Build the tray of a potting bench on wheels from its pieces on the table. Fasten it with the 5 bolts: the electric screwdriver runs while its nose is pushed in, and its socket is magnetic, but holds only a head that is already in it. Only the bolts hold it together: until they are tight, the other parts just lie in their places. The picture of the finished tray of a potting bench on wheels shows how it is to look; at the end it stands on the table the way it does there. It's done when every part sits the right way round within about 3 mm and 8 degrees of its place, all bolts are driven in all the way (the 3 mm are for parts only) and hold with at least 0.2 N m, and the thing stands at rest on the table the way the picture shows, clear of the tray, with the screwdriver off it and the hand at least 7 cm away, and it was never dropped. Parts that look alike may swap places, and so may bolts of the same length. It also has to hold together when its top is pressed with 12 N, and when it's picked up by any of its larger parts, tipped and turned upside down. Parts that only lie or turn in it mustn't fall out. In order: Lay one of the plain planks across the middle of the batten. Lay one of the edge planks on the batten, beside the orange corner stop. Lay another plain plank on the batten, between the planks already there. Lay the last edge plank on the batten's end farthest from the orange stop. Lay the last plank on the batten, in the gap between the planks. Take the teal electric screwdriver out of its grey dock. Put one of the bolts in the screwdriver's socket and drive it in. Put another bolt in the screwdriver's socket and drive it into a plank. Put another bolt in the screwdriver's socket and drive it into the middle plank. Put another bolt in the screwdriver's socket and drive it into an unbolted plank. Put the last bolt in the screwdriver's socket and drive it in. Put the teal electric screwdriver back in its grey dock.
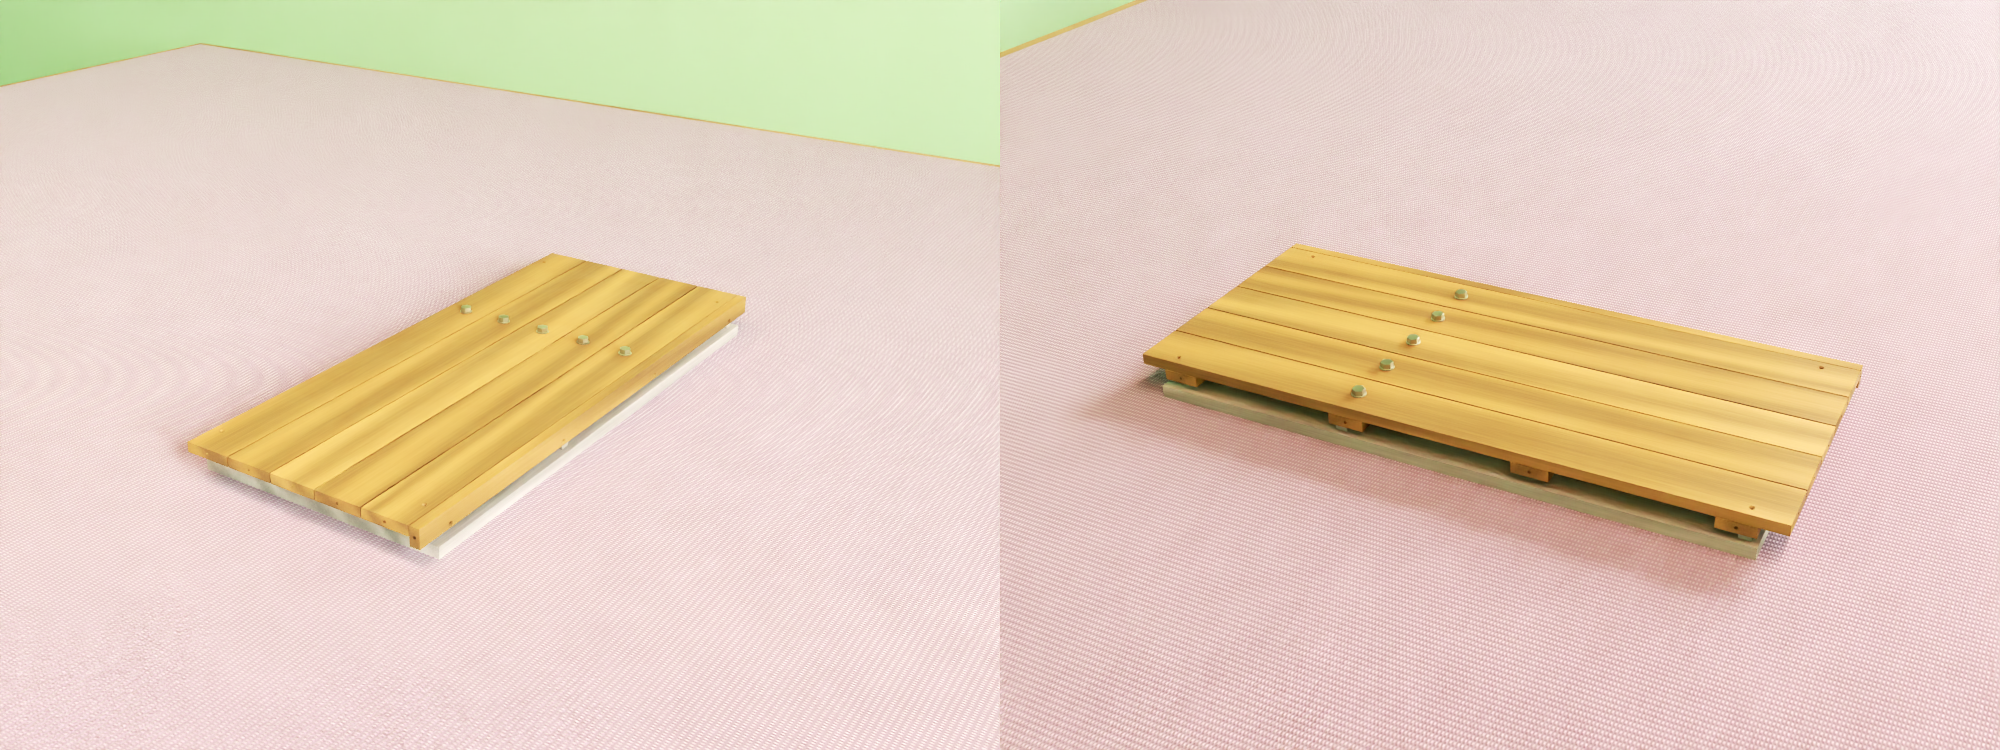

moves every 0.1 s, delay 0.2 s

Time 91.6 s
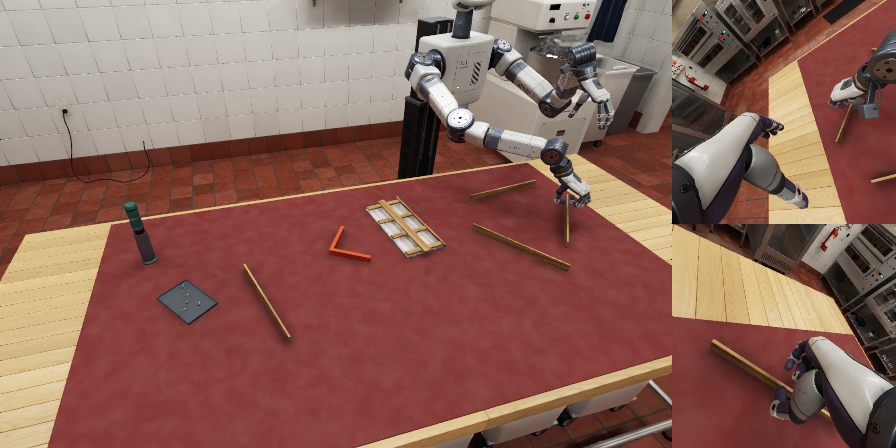C536 R697694543500600500591500459014t517526606i517567608m507543574r490540566l479539560e606642597 L716636595500600500449500586096t515512623i521394624m504394625r487393622l472396602e724647669

R500511499t500504499m500500497r500500497l501501497
R498507500t500504500i500497500m500500497r500500497
R496503501t500504499i500496499m500500497l500500498
R494501502t500504499i500496499m500500497r499500497l500500498
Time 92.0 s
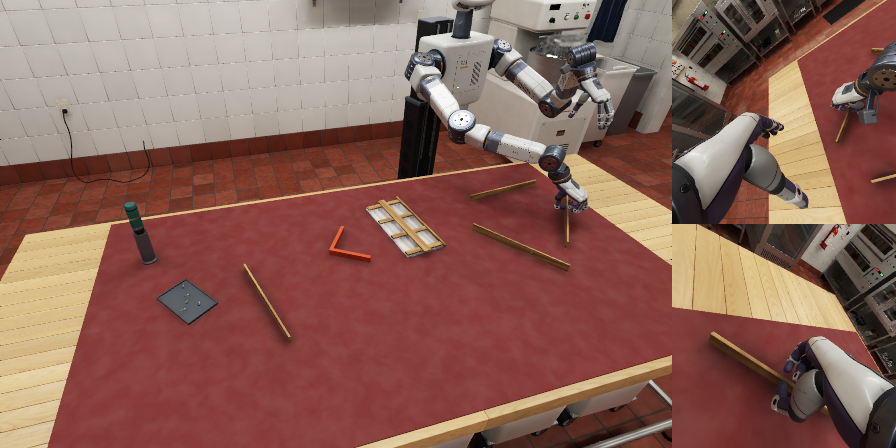C536 R697700543500600499591500459006t518532605i518562606m507543570r491540563l479539557e608644598 L717636595500600500449500586096t515512623i521394624m504394625r487393622l472396602e724647669

R493501503t500497502i500503502m500500506r499500505l500499504
R493501502i499504503r499501504
R495501502r500501504
R497501501t499495501i499504501r500500502
